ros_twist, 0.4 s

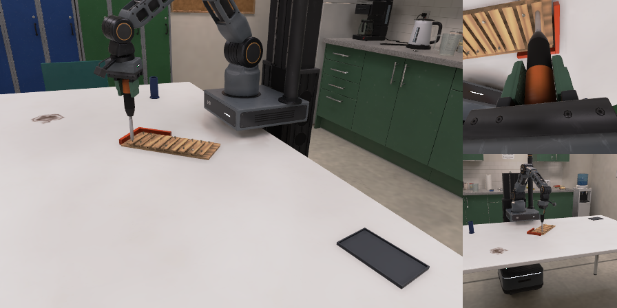R 520 96 188, -10 -12 -99, 76 -65 0, 33. Base. Camera 726 1208 469, -42 -81 -41, -89 45 3

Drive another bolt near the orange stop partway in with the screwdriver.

twist: {linear: {x: 0.000, y: 0.000, z: 0.000}, angular: {x: 0.00, y: 0.00, z: 0.00}}
gripper: {position: 0.000}
cmd_vel: {linear: {x: 0.000, y: 0.000}, angular: {z: 0.000}}
